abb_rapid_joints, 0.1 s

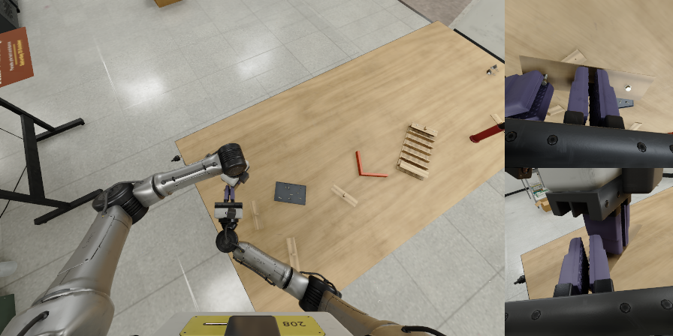R joints -1 -1 -60 94 -93 -60 88, 384 82 972, 100 0 5, 0 -100 -1, 6. L joints 47 24 -71 105 52 -98 -54, 429 58 962, -1 -1 -100, 82 -58 0, 7. Torso joints 489. Base. Head 0 69. Camera 216 0 1612, 37 0 -93, 0 -100 0
T_ROB_R: MoveAbsJ [-1.2,-1.0,-60.1,93.5,-92.7,-60.0,88.0], vmax, fine, tool0;
T_ROB_R: g_MoveTo 6.3;
T_ROB_L: MoveAbsJ [46.6,24.0,-71.1,105.1,51.8,-97.5,-53.6], vmax, fine, tool0;
T_ROB_L: g_MoveTo 6.6;
Set_torso [488.5];
Set_base [0.0,0.0,0.0];
Set_head [0.0,68.5];

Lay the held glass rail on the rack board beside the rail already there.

T_ROB_R: MoveAbsJ [-1.1,-1.0,-60.1,93.0,-92.9,-60.1,88.6], vmax, fine, tool0;
T_ROB_R: g_MoveTo 11.3;
T_ROB_L: g_MoveTo 0.0;
Set_base [0.1,-0.2,0.0];
